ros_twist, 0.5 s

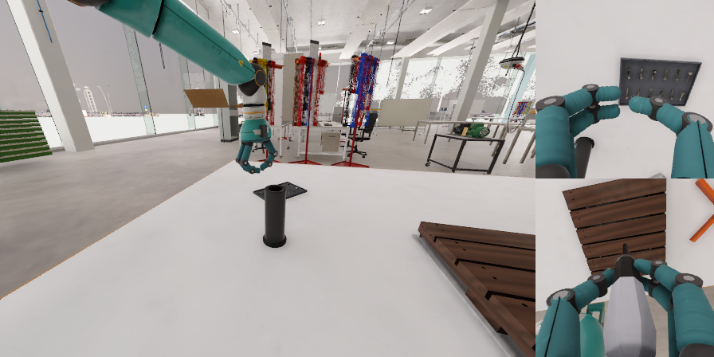R 438 -314 288, 0 0 -100, -1 -100 0, 19, tips 0 -18 143, 12 19 145, -12 18 145. L 645 227 81, 6 -4 -100, 83 -55 7, 8, tips 0 13 128, 12 -12 130, -12 -12 130. Base. Head 20 20. Camera 189 32 239, 88 33 -34, 35 -94 0

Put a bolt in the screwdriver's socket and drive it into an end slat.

right_twist: {linear: {x: 0.000, y: 0.000, z: 0.000}, angular: {x: 0.00, y: 0.00, z: 0.00}}
right_gripper: {position: 0.004}
right_thumb: {thumb_x: 0.000, thumb_y: 0.000, thumb_z: 0.000}
right_index: {index_x: 0.000, index_y: 0.000, index_z: 0.000}
right_middle: {middle_x: 0.000, middle_y: 0.000, middle_z: 0.000}
left_twist: {linear: {x: -0.005, y: -0.005, z: -0.031}, angular: {x: 0.00, y: 0.00, z: -0.02}}
left_gripper: {position: 0.010}
left_thumb: {thumb_x: 0.000, thumb_y: 0.001, thumb_z: 0.002}
left_index: {index_x: 0.000, index_y: 0.000, index_z: 0.000}
left_middle: {middle_x: 0.000, middle_y: 0.000, middle_z: 0.000}
cmd_vel: {linear: {x: 0.000, y: 0.000}, angular: {z: 0.000}}
head: {pan: 0.00, tilt: 0.00}
